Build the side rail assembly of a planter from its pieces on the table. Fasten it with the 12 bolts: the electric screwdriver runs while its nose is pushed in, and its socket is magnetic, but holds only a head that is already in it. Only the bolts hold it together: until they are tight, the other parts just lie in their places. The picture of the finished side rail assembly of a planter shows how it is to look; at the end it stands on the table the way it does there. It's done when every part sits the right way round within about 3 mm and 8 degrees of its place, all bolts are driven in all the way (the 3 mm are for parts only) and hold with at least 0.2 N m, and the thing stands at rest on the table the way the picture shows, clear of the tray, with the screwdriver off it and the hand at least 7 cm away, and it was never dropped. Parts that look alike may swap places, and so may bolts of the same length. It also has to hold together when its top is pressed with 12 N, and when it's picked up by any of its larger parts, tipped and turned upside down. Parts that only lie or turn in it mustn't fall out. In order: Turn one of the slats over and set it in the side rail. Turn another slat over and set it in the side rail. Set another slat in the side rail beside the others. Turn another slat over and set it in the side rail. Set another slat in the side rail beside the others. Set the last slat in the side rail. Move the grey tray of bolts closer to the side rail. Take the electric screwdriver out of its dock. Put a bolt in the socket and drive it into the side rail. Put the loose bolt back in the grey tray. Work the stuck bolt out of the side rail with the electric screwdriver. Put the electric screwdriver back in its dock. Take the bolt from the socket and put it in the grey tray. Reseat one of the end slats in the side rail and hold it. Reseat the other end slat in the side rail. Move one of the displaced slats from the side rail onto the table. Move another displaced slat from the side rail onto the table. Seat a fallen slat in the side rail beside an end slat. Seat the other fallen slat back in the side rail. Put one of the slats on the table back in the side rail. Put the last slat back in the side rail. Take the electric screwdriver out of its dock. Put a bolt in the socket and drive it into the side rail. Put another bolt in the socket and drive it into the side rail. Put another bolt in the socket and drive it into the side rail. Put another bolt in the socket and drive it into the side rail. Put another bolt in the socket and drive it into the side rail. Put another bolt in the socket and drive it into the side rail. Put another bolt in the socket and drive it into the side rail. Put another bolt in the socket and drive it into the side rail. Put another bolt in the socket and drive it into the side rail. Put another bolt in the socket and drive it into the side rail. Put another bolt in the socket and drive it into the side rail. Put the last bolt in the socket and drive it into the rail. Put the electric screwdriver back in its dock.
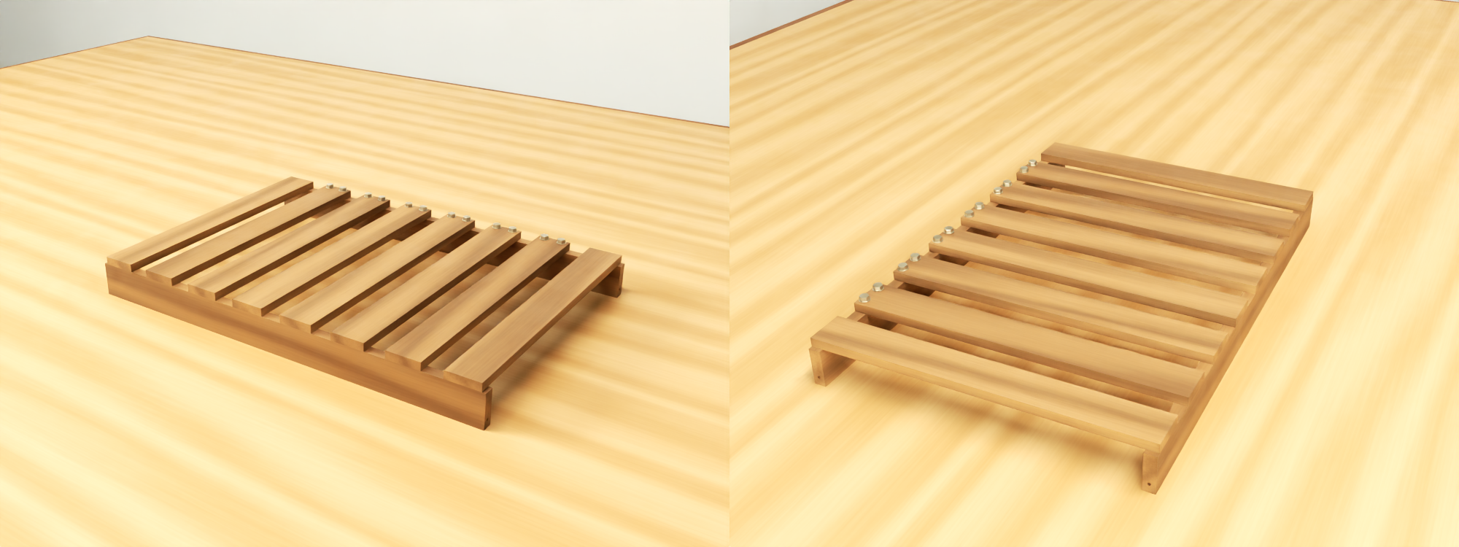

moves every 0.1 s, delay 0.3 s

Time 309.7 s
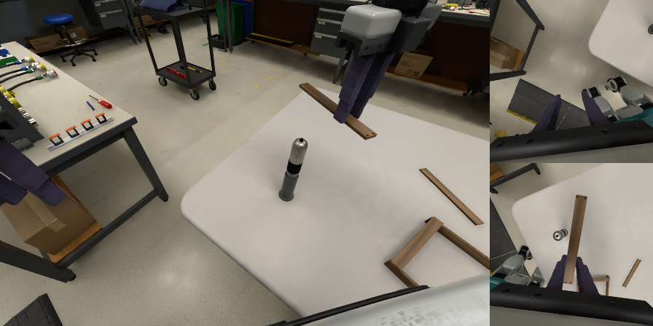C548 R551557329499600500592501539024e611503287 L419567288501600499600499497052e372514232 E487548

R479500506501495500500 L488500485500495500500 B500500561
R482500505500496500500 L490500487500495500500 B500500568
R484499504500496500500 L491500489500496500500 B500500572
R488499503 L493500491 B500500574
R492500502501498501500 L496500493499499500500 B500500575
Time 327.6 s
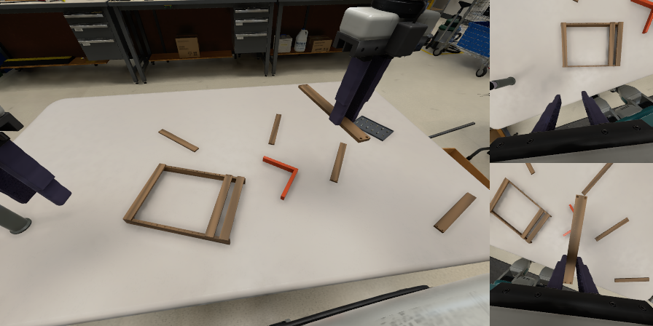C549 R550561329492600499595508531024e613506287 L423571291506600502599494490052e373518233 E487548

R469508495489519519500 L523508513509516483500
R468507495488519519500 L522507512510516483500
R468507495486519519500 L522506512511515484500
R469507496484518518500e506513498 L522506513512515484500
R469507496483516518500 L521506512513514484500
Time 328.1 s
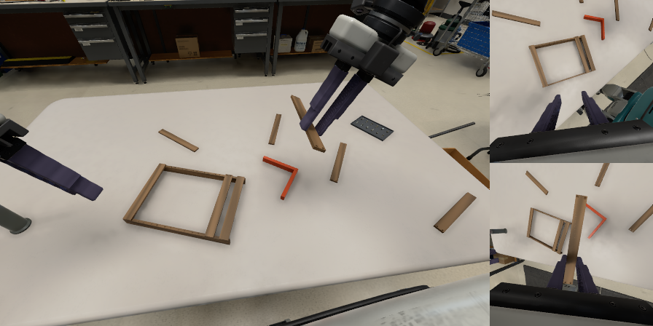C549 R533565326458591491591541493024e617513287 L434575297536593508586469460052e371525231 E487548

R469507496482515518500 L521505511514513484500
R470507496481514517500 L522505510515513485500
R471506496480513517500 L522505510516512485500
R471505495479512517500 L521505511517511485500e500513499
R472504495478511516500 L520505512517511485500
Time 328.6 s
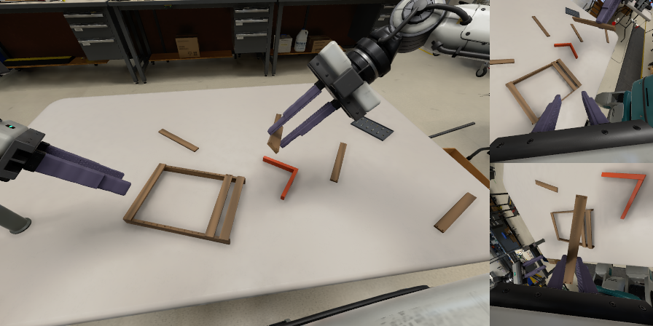C549 R517568324430570484568558454024e620522286 L445578303562577513563460434052e369533228 E487548

R472504495477509516500 L521505512518510485500
R472504496477507516500 L521505511519508485500
R472504496477506516500 L520504511519507486500
R473504496477504515500 L519504511520506486500
R475504497480503513500 L519504511520505486500
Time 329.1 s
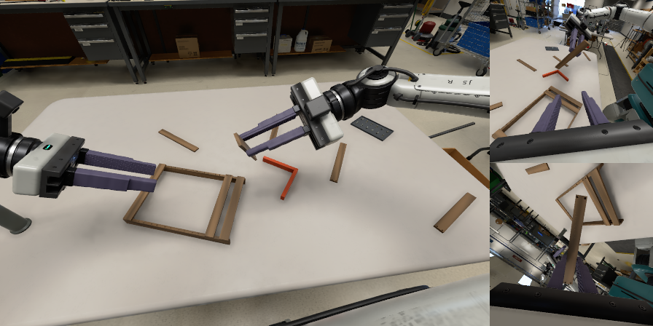C549 R500571322408533479535544417024e619532290 L458582310586548519534473410052e369542229 E487548

R476502496484502510500 L519504511520504486500
R478501495491501506500 L519503510520503487500
R481500496496500503500 L519503509518502488500
R486500497 L519502508514501491500
R492500498 L519501507509500494500
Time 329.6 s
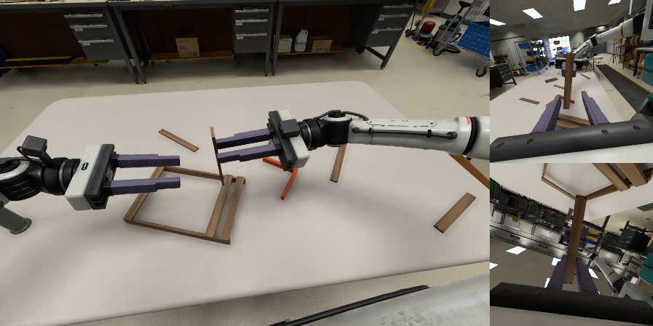C549 R487572320403504478522519404024e612546296 L468583316596520521522498402052e373558233 E487548

R497500499 L518500506
L516500505501500499500e505502509
Re500497501 L512500502501500500500
L507500501500500500460
L504500500500500500460
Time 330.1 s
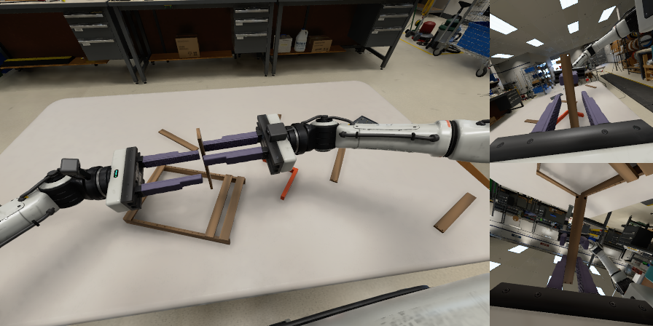C549 R480572319402501478522516404024e608549299 L479584321598500521521517404052e380571238 E487548

L501500500500500500460
L500501500500500500460
L500501499500500500475
hold
R500499501
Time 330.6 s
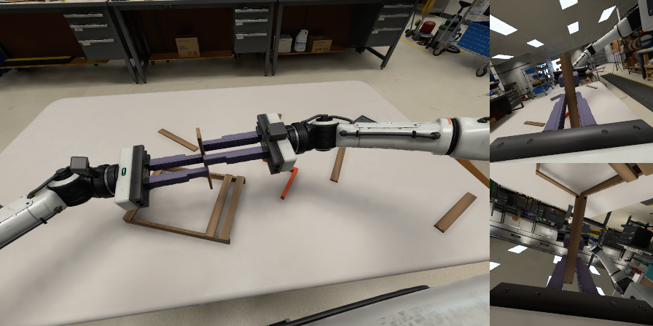C548 R476571319402501478522516404024e603547300 L477583322598500521521517404024e377570241 E487548

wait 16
R500499501500501501520
hold
hold
hold
hold
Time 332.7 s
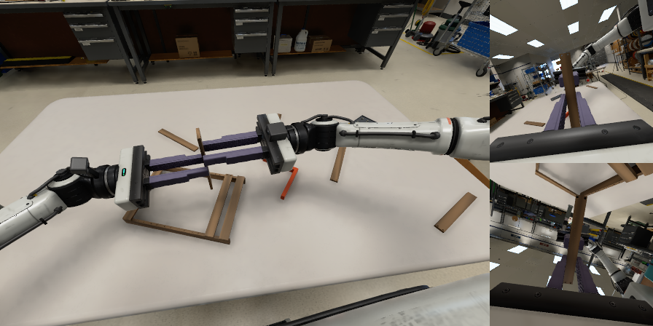C548 R476571319402501478522516404024e603547300 L477583322598500521521517404024e377570241 E487548

R500501500500500500500
R503500500500500500508 L498500500
R507500501 L495500499
R514500503501500499500 L492500498499500501500
R522501505502500498500 L488501498498500501500
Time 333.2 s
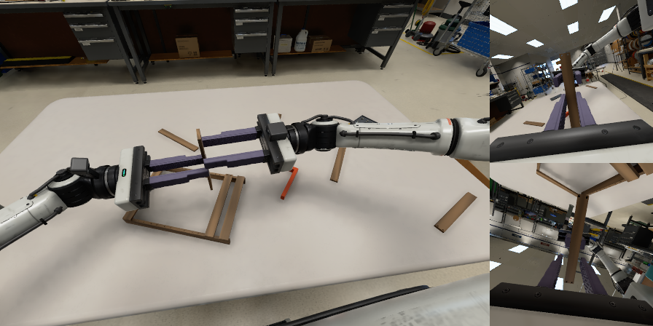C548 R476570320402501479521516404044e603547300 L478583322598500521521517404024e377570241 E487548

R527500505506500496500 L487504498495500503500
R528500503512499493500 L488508499491500506500
R526500500518498490500 L493513501485500510500
R524501500522496487500 L498518504480499513500
R523501500524494485500 L502521505477497515500
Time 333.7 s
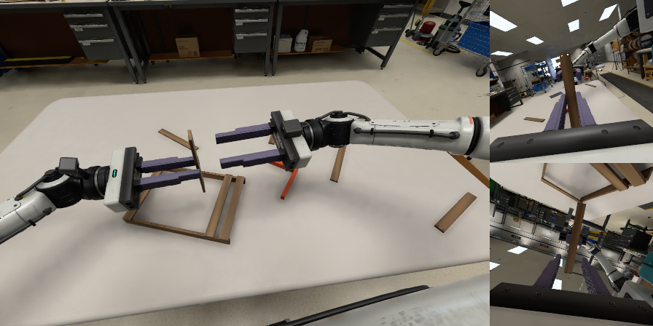C548 R485571322402505479522520404052e609544296 L473584321598503521521514403024e374567239 E487548

R523501499525493484500 L502522504476495516500
R524500499525492484500 L502521504476494516500
R525499499524490484500e505478491 L501521505477493516500e506466524
R525499500523488484500 L500521505478491517500
R525499499521487484500 L499521504478490517500
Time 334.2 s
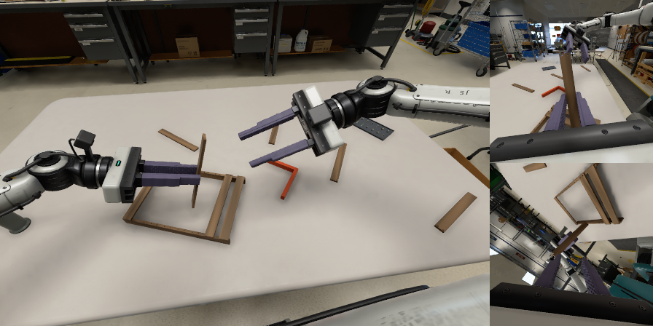C548 R499571321409537480537549422052e616533288 L471594322592533518525483405024e373555245 E487548

R526499498520486483500 L500520503478489517500
R527498499520485483500 L499520503480487518500
R527498499518483483500 L498519504481486519500
R527499499517482483500 L499519505482485519500
R526499500516481482500 L499519504483484519500
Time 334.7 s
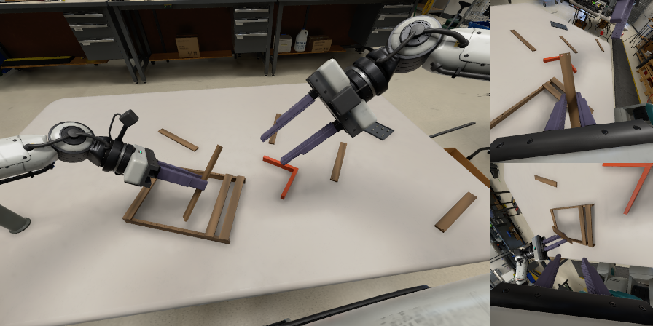C548 R513571320430570485568560458052e618523284 L471605324575566510549457424024e379537259 E487548

R527498499514480482500 L498519504485484519500
R527497499512480481500e492483504 L498517504487484518500
R528497499511480481500 L499516503489485517500
R527497499509480482500 L499512502492488514500e531495515
R525496499507481483500 L500508501495491510500
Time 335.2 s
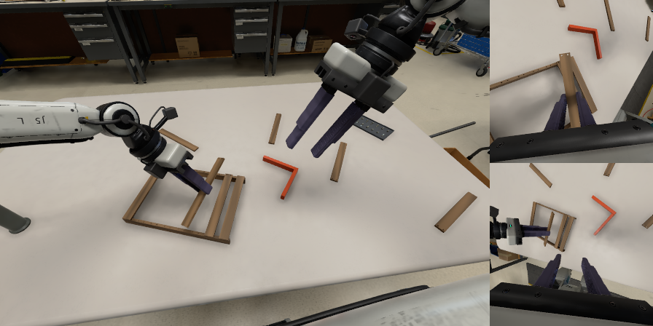C548 R528570320461592492592539504052e616516285 L470616326545589501581460458024e397521274 E487548

R519495499505484485500 L500504500497495505500e509502505
R513497499503489490500 L500501500499498502500
R507499500501494494500
R503500500
hold
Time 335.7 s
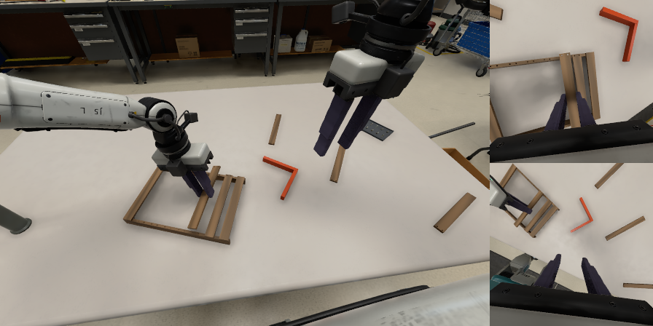C549 R547570319494600500591506541052e616510286 L475623326524597495595476480024e416520280 E487548

R500499500
hold
hold
hold
hold
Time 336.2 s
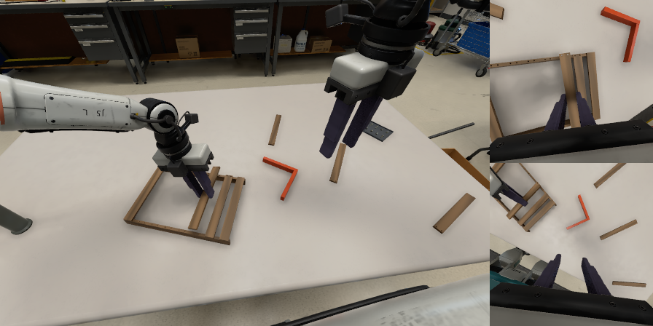C549 R549570319499600501589501546052e615510287 L475624327523597495595476481024e416521281 E487548

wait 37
L500504500
L500508499
L499513499
L499515500499500499500
L499514500
L500511501
L500508501
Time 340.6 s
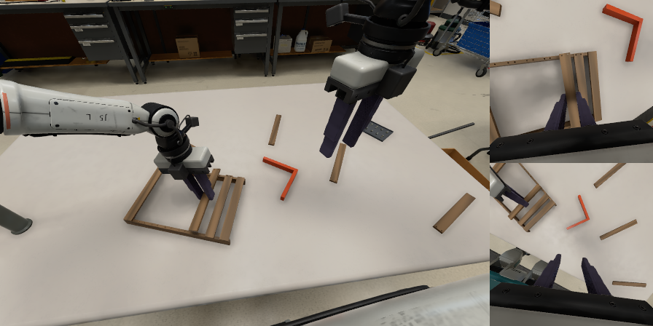C549 R549570319499600500589501546052e615510287 L474627326523597495595476481024e416523281 E487548

L500504500
L500502499
L500502499
hold
hold
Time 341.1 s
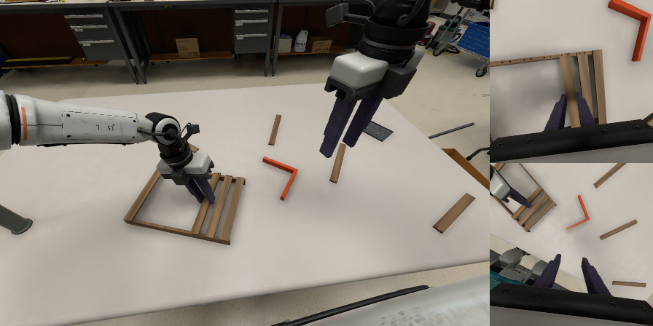C549 R549570319499600501589501546052e615510287 L474632327524597495595475481024e417527282 E487548

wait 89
L500501499
L500500499
L500499499500500500514
L500499499500500500509
hold
hold
hold
hold
R502503502500501500500 L500498500
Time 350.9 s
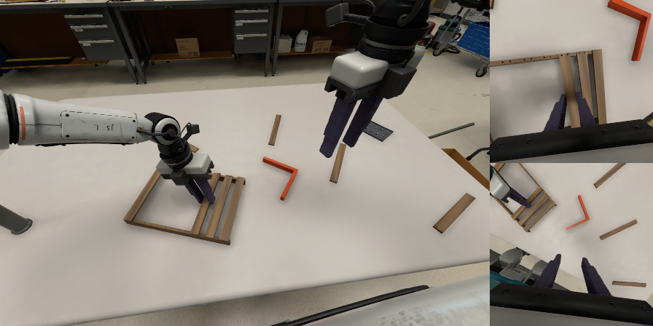C549 R549570319499600500589501546052e615510287 L474632326524597495595475481034e417526282 E487548

R505507506500503500500 L499493500
R510514512500507500500 L499485500
R515521519500511500500 L499477501
R520528525500514500500 L499475500
R523532529500516500500 L500479500
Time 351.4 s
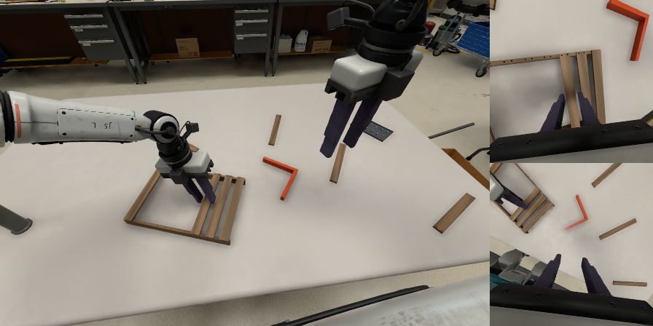C549 R551572321499600501590501543052e616510287 L474630326524597495595475481033e416526282 E487548

R526533530500517500500 L501486500
R526533531501518500500 L501494500
R526533532501518500500
R526532533501518500500e496508506
R525532532501517499500
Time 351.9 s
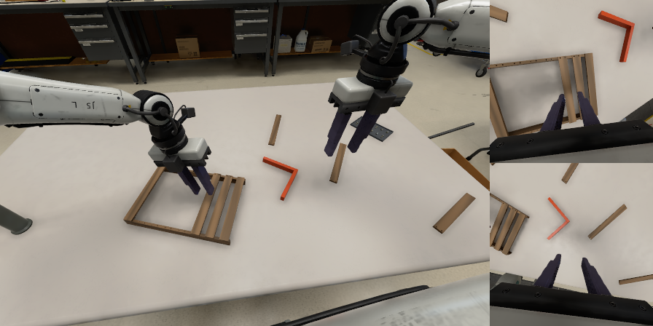C549 R562589335499600500599501515052e618518288 L474619326524597495595475481033e414519279 E487548

R523532531501517499500
R523533530501518500500
R523533531501518500500
R522531530501516500500
R520528528502515500500
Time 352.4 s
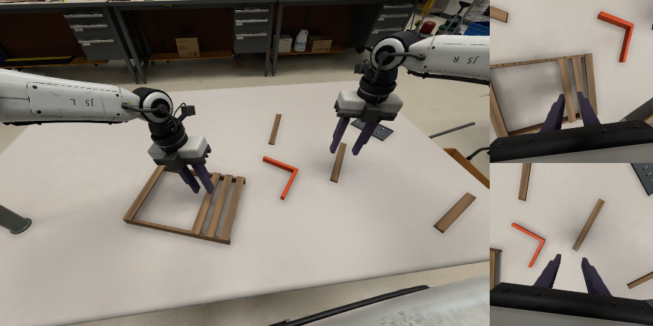C549 R576606352500600500598500482052e615522292 L474618327524597495595475481033e415519279 E487548

R517522522502512500500
R511515514501508500500
R505508508501505500500
hold
R500500501
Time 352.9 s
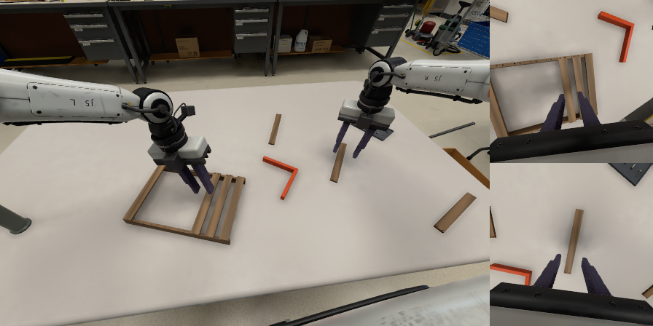C549 R587621366500600500590501456052e609530299 L474618327524597495595475481033e414519279 E487548

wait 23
R500500500500500500496
R499504499
R499510499
R498519498500500500506
R497525498
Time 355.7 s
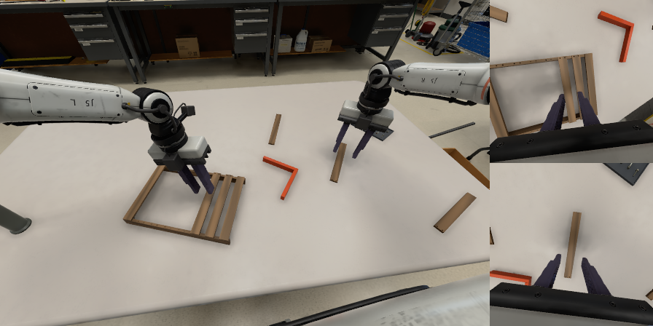C549 R587622367500600501588501453052e608532300 L474618327524597495595475481033e414519279 E487548

R498525499500499499500
R500521499
R500515499500500500500
R500509500
R500504500
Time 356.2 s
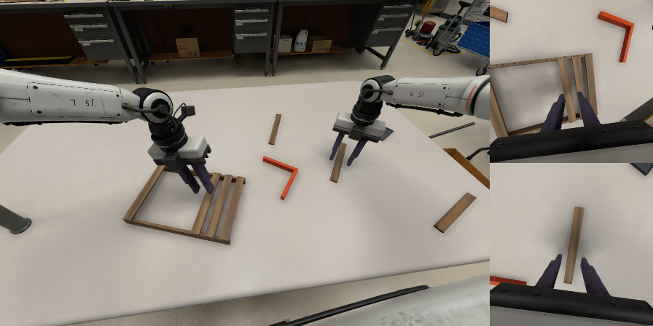C549 R586632367500600501589500454048e606536302 L474619327524597495595475481033e414519279 E487548

hold
hold
R500499500500500500460
R500500500500500500460
R500500500500500500460
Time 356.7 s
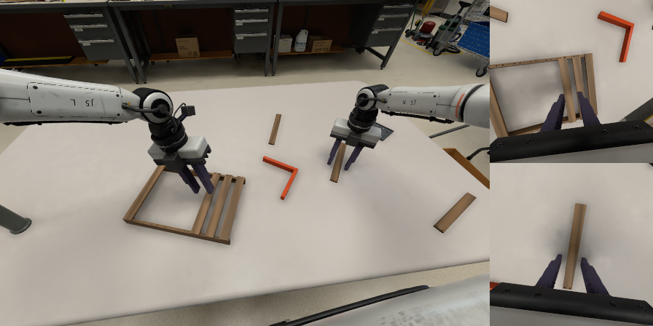C549 R586637366500600501589500454048e605538302 L474618327524597495595475481033e415519279 E487548

hold
R500500500500500500471
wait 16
R500499500 L499499499
R500494500 L495496497
R501487500e502490499 L490491494500501501500
R500477500500499500500 L482485488501501502500
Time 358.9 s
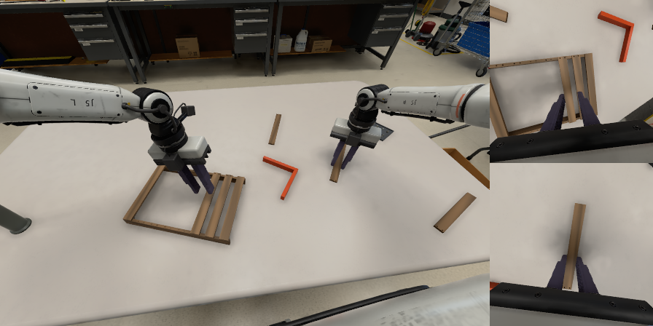C549 R586637366500600501589500454024e605538302 L474618327524597495595475481033e414519279 E487548

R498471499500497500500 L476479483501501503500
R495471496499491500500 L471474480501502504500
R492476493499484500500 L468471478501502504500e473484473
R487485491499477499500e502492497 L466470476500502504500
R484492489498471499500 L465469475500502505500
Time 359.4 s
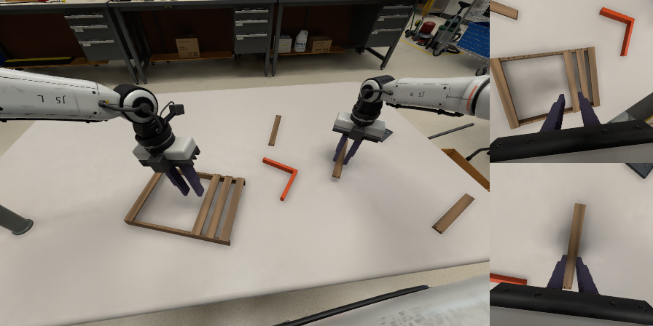C549 R586631366500600501589500455024e607535301 L468615322522597496595477480033e408513274 E487548

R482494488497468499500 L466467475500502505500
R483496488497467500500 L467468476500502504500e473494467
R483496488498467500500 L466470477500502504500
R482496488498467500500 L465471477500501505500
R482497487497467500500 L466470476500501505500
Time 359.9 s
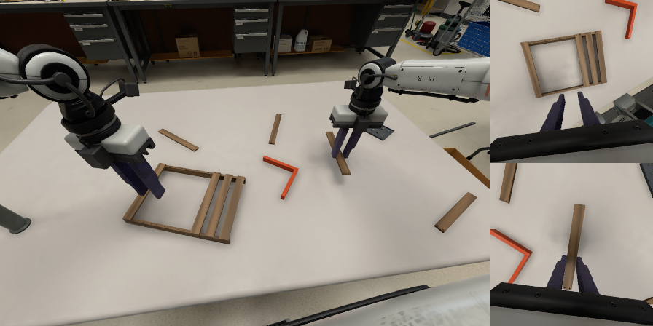C548 R575618361502600499600498500025e603528300 L444594309514599498596486475033e389500258 E487548

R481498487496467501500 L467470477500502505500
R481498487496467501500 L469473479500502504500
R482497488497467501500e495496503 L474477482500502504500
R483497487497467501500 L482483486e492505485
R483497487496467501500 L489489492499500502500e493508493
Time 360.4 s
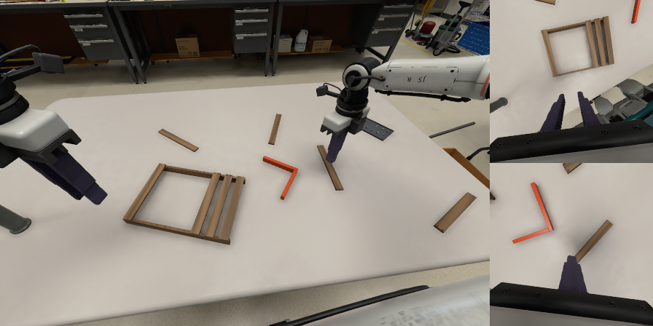C549 R570618355503600495580500560000e607528300 L430579296506600499596494472033e382500237 E487548

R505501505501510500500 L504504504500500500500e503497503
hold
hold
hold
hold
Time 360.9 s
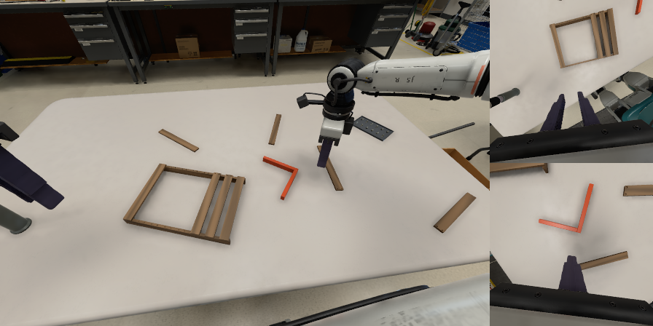C549 R564617351505600493552503586000e605527302 L423572291503600500596497471033e378502230 E487548

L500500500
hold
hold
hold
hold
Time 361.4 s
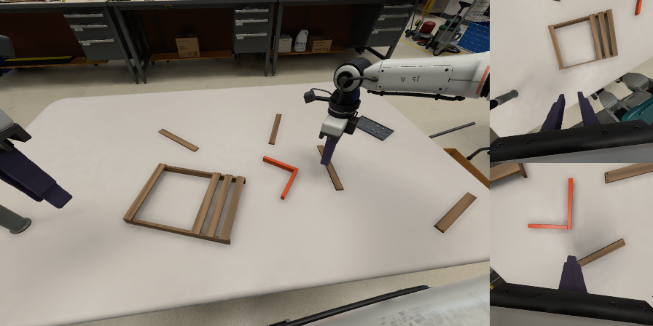C548 R562616353504600494560503580000e601526301 L419572292503600500595498470033e374500231 E487548

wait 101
R501500501500501500540
R502501502501505500540
R504502505501509500540
R508503509502515500540
R511504512502521500540
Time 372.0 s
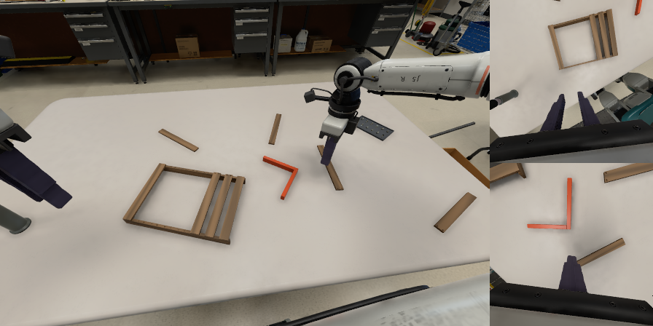C548 R562616353504600494561502579000e601526301 L419572292503600500595498470033e374500231 E487548

R515505514503526500531
R516506516503529500500
R517506517503529501500
R515506517503528501500
R513505514503525501500
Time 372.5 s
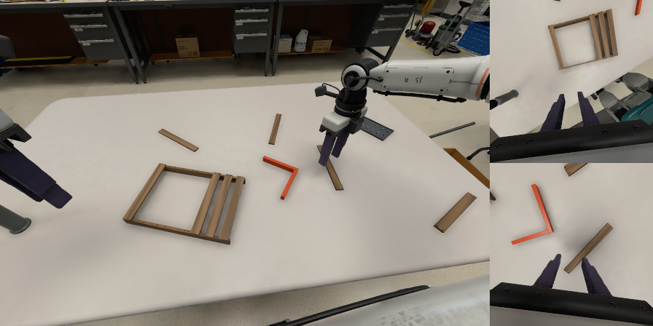C548 R568618358502600497586500551052e602528301 L419572292503600500595498470033e374500231 E487548

R510503512502520501500
R508502508501514500500
R504502504501508500500e498497501
hold
hold
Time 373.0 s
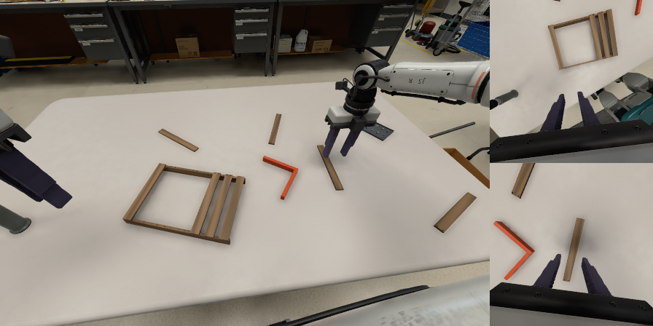C548 R574621366500600500600500507052e601530302 L419572292503600500595498470033e374500231 E487548

L500500500
R501500500
hold
hold
hold
hold
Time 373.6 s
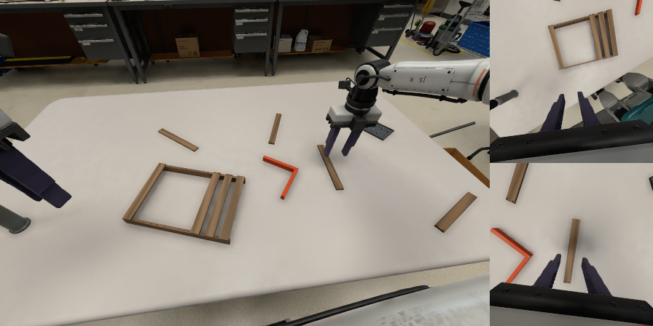C548 R575621366500600501600500503052e601529302 L419571292503600500595498470033e374499231 E487548

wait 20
R500502500500500500496
R500507500
R500514501
R499522501500500500506
R499527500
R500524499
R500518500
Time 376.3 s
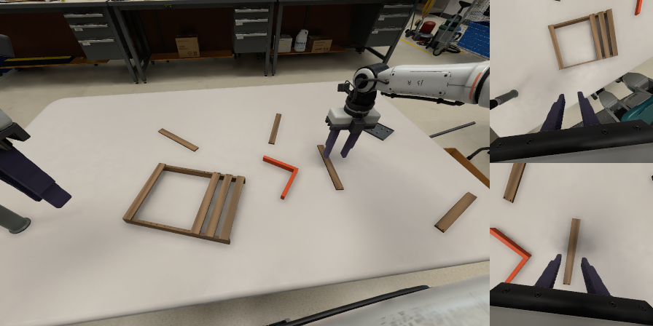C548 R575624366500600501600500503048e600531302 L419571292503600500595498470033e374500231 E487548

R500511500
R500506500
hold
hold
R500500500500500500460
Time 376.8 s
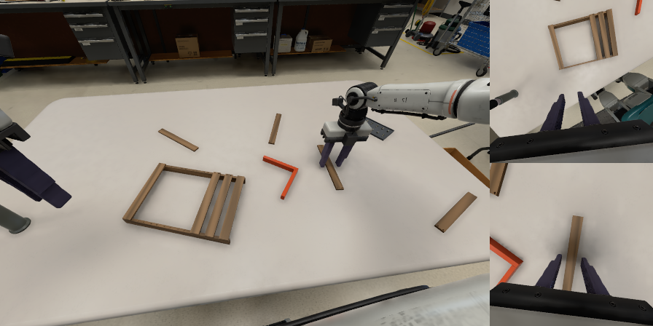C548 R575635366500600501600500503048e598536304 L419571292503600500595498470033e374500231 E487548

R500500500500500500460
R500500500500500500460
hold
R500500500500500500460
R500500500500500500475
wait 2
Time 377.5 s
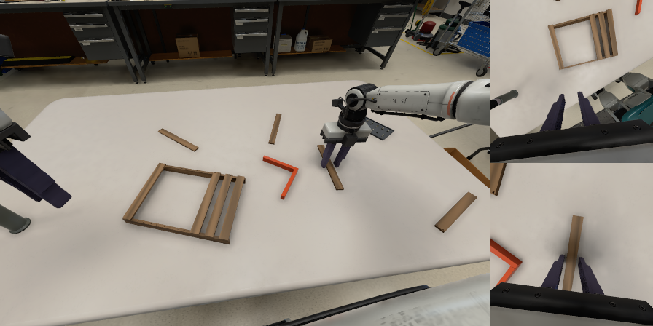C548 R575636366500600501600500503025e598536304 L419571292503600500595498470033e374500231 E487548

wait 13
R500497500
R499491500
R499483500
R499473499500499500500
R497470497499494500500
R493473494499488499500
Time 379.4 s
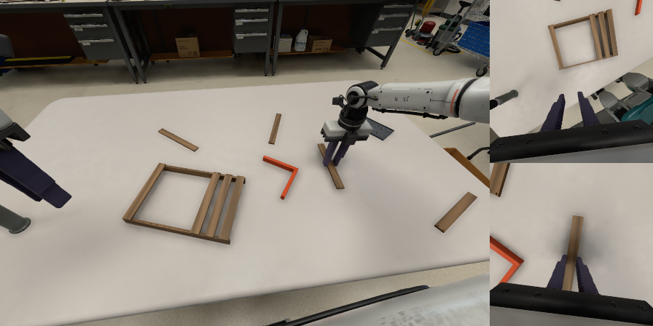C548 R574634366500600501600500503024e598535304 L419571292503600500595498470033e374500231 E487548

R488481490498481499500
R484488486497474499500
R482493484497470499500
R480495483497468499500e498493501
R479496483497467500500
